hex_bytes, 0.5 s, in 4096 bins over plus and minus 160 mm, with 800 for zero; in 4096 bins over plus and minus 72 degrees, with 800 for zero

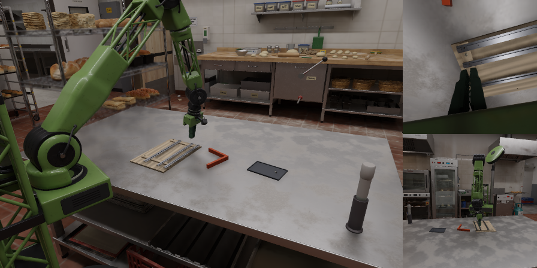R -67 548 1287, -13 99 8, -55 0 -84, 5. Base. Camera 601, -1 38 93, 100 3 0

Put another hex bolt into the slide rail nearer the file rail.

8007FD8588047FA805FFF800800800
